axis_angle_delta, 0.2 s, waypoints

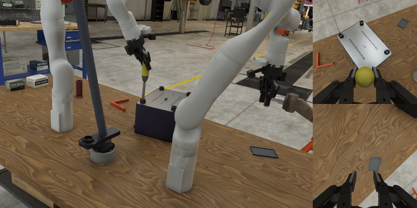R 422 -480 292, 0 0 -100, 79 62 0, 41. L 293 37 344, 45 -20 -87, -41 -91 0, 34. Camera -730 -706 627, 79 51 -35, 57 -82 10

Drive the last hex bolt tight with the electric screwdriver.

right position: 0.0 0.0 0.0; rotation: 0.83 -0.37 0.41 0.3
left position: 0.0 0.0 -0.3; rotation: -0.42 -0.88 0.24 0.6; gripper: 0.0
